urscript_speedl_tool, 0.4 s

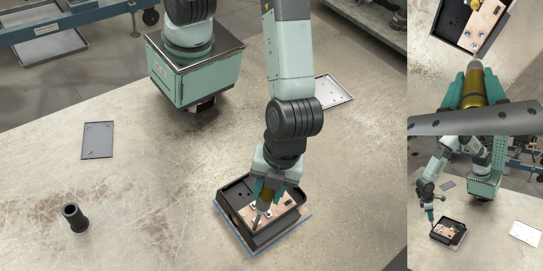R 184 595 299, 3 99 -13, 96 -6 -27, 33. Camera 829, 6 80 60, 100 -8 0

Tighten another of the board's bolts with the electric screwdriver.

speedl(in_tool([0.000, 0.000, 0.006, 0.00, 0.00, 0.00]), a=5)
rq_move(191)
